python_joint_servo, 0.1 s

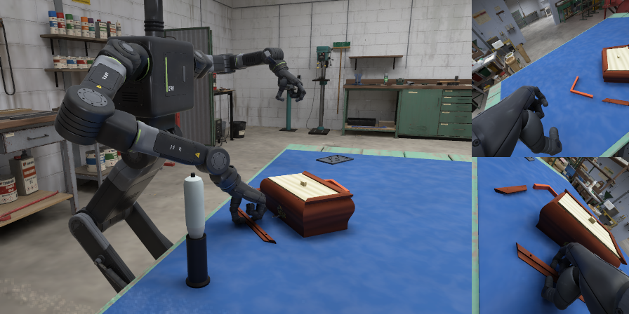R joints 49 63 -83 107 52 -30 13, 402 -225 -5, 0 1 -100, 74 67 1, 8, tips 17 31 106, 18 64 107, 7 45 63, -10 43 56, -22 41 51. L joints 48 91 -40 122 92 -55 26, 394 331 277, -4 -25 -97, -98 17 0, 29, tips 16 -17 107, 16 -78 108, 6 -43 74, -10 -40 66, -22 -39 59. Torso joints 310. Base. Camera 678 -1076 401, -33 91 -24, 94 34 -1
right.servo_j([0.849, 1.093, -1.443, 1.873, 0.910, -0.525, 0.233])
right.gripper.move(0.008)
right.move_thumb(0.017, 0.031, 0.106)
right.move_index(0.018, 0.064, 0.107)
right.move_middle(0.007, 0.045, 0.063)
right.move_ring(-0.010, 0.043, 0.056)
right.move_little(-0.022, 0.041, 0.051)
left.servo_j([0.832, 1.587, -0.700, 2.122, 1.605, -0.965, 0.462])
left.gripper.move(0.029)
left.move_thumb(0.016, -0.017, 0.107)
left.move_index(0.016, -0.078, 0.108)
left.move_middle(0.006, -0.043, 0.074)
left.move_ring(-0.010, -0.040, 0.066)
left.move_little(-0.022, -0.039, 0.059)
torso.move(0.310)
base.move(0.000, 0.000, 0.000)

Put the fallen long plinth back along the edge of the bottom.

right.servo_j([0.833, 1.092, -1.428, 1.870, 0.908, -0.529, 0.227])
right.gripper.move(0.000)
right.move_thumb(0.018, 0.038, 0.104)
right.move_index(0.019, 0.057, 0.105)
right.move_middle(0.007, 0.045, 0.064)
left.servo_j([0.832, 1.586, -0.699, 2.122, 1.604, -0.966, 0.462])
